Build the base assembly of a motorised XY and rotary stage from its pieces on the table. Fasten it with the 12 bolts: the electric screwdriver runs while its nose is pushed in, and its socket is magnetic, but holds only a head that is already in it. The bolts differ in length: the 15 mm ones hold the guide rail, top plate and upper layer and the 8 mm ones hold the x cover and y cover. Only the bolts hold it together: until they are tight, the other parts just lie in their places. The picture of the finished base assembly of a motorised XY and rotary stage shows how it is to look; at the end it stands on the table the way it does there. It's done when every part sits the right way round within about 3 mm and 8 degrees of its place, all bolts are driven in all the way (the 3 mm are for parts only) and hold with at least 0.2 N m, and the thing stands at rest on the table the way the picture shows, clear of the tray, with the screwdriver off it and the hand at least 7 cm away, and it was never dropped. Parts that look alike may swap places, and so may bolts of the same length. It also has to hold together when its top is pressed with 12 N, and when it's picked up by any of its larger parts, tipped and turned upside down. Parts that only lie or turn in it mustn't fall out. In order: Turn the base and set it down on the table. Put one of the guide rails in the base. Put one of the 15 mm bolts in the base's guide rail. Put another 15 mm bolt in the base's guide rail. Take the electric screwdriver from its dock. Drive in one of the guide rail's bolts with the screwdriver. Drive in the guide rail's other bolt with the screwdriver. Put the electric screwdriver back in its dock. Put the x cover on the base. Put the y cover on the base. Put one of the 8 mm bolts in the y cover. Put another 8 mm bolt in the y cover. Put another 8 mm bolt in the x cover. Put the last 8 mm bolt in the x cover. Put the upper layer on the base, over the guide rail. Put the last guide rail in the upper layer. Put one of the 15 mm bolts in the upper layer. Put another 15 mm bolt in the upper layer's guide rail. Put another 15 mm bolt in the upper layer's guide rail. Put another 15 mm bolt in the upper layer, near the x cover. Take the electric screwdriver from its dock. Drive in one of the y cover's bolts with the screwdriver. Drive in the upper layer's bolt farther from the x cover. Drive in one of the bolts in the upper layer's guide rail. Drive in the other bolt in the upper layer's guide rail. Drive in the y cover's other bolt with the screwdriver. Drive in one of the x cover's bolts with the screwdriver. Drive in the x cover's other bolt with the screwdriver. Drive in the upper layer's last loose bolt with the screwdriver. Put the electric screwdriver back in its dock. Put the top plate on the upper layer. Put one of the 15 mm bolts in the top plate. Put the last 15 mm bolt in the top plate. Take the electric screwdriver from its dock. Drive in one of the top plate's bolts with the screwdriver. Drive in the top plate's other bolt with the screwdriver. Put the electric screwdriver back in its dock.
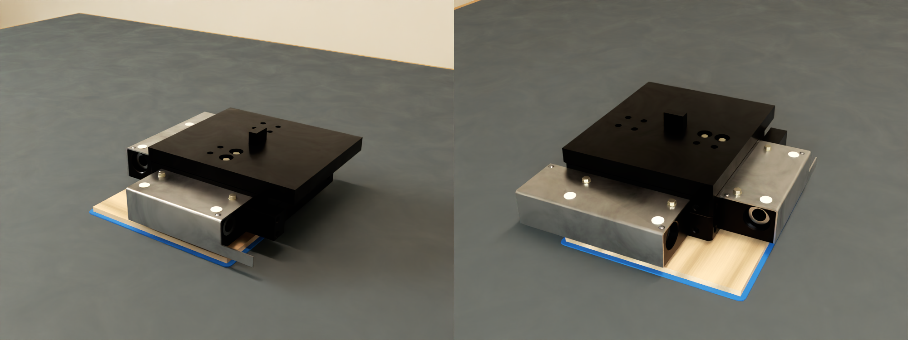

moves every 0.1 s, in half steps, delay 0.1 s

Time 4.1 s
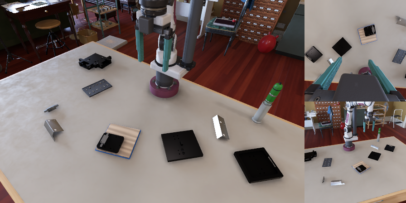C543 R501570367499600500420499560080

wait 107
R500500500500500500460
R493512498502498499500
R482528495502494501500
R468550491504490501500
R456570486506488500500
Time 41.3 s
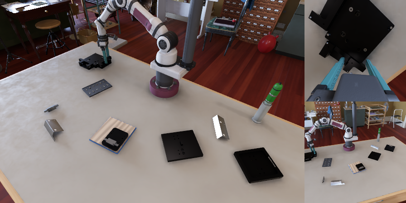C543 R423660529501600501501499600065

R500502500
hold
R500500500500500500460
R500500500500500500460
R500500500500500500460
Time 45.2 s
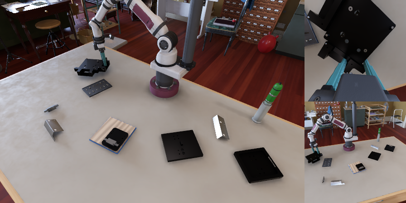C543 R422653505502600503454498589051

R498492434497466503500
R498490434497466503500
R500488433495466504500
R500490433494464502500
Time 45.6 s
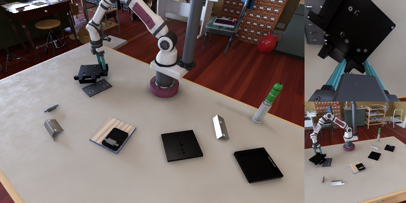C543 R422652489501600503430499571051

R500492433494466502500
R503494434494466502500
R505494434494466502500
R505492434494466502500
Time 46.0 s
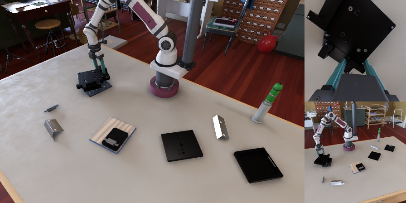C543 R422652477501600504415499552051

R503492434494466502500
R503492434494464502500
R505492434494464502500
R507492435494466500500
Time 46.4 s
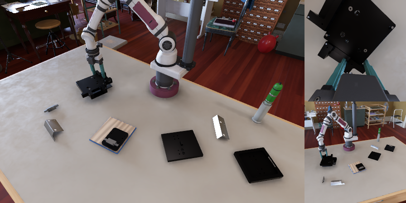C543 R423651463500600504404499528051

R509492434496466499500
R507492433496464499500
R505492434494464500500
R507492435494466500500
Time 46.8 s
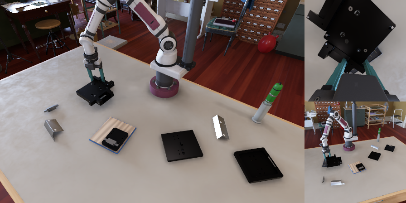C543 R425651448499600504400499497051

R509490434494466500500
R513490433493464498500
R514492435495464497500
R514492435495466497500
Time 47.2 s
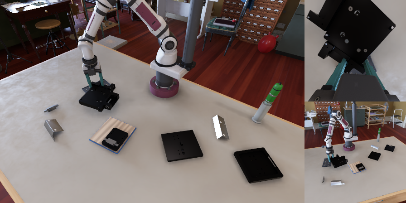C543 R427650436498600504404499474051

R514492435495466497500
R512492436493466498500
R512492436495466497500
R514490435495464497500
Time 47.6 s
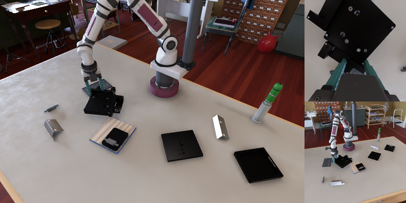C543 R429649422497600503414500449051

R515490433495464497500
R515490435494466495500
R516492436496466495500
R514492437497464497500
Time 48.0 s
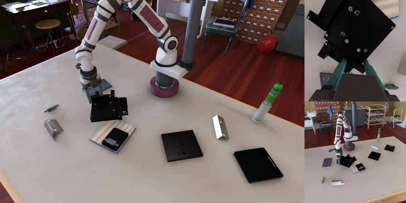C543 R432648408497600503431500428051

R514494437497464497500
R516494436496464495500
R517494438496466495500
R519492440496466495500
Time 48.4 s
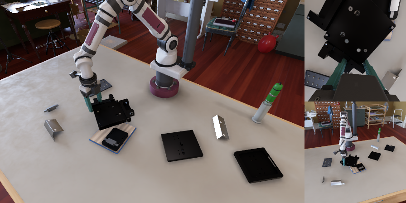C543 R436648395496600502452500412051

R519492440497464497500
R519492440499464496500
R521492439498466494500
R520492437498466494500
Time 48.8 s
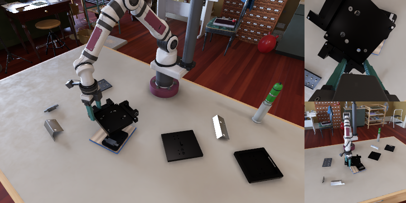C543 R440647382496600501478500402051

R519492438499464496500
R518494442499466496500
R518498449499468496500
R514510462498478494500
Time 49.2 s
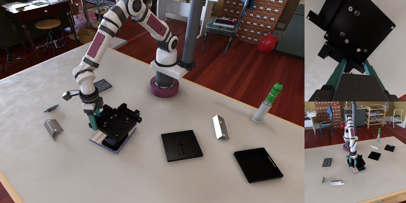C543 R443647369495600500504500400051

R508524479498488494500
R506524492
R504514499503498495500
hold
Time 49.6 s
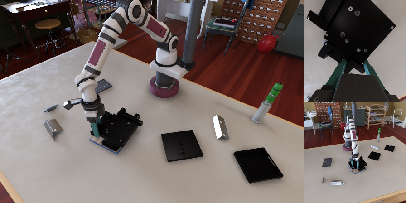C543 R444652366496600499510499400051

hold
hold
R501496502502500493500
hold
hold
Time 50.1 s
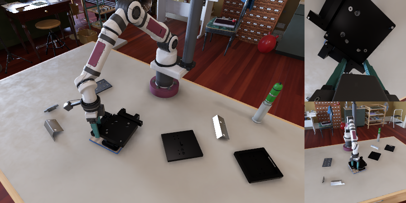C543 R444652366497600499510500400051

R502494501503500495500
hold
hold
hold
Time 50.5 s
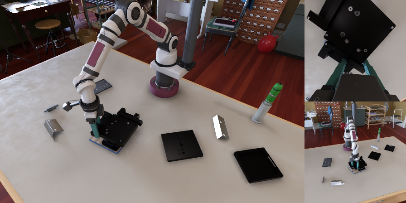C543 R444652366497600500510500400051

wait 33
R501496498
R499498490502500493500
R495500483
R491502478500502494500
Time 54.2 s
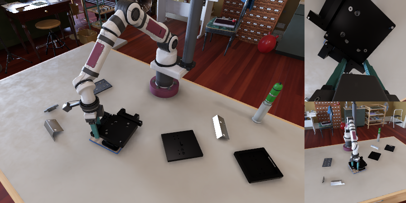C543 R443653364499600500510500400051

R493500477
R494500481
R494504487
R498508494
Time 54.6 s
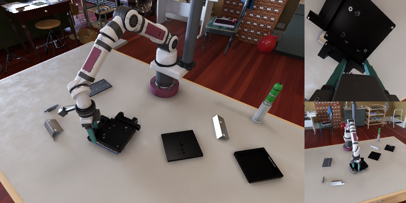C543 R441654360499600500509500400051

R502506499
R502500501502500493500
hold
hold
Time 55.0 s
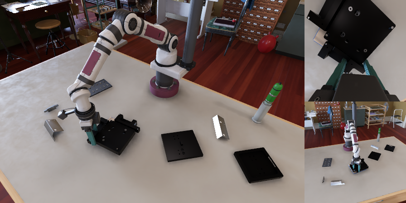C543 R441656359500600500509500400051

hold
hold
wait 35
R502500501
R502504501
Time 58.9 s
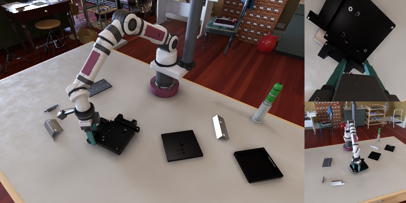C543 R441656359500600500509500400051

R502506501
R501506502
R501506502
R501504502501500498500
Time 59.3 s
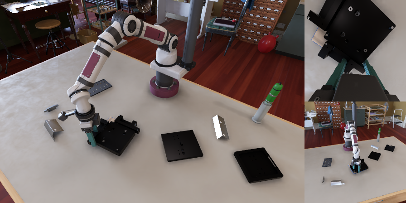C543 R441658359500600500509500400051

R501502502500500500500
R500502500501500502500
hold
hold
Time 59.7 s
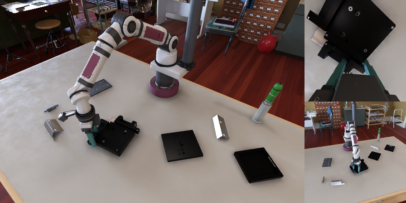C543 R441659360500600500509500400051

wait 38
R502508499497500505514
R502508499497500505512
hold
hold
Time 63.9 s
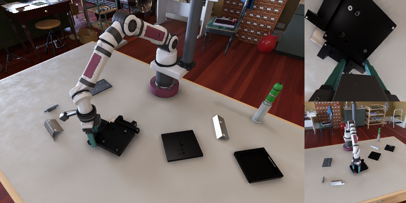C543 R441659359498600499509499400062

R499504502
hold
hold
hold
hold
